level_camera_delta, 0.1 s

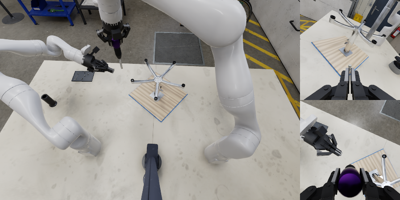R -154 406 547, -14 94 31, 93 1 38, 37. L -237 622 574, 91 37 -20, -4 -40 -92, 2. Camera 1570, 0 86 51, 100 0 0

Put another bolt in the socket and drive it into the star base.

R500499500500500500490 L522490491523509484498
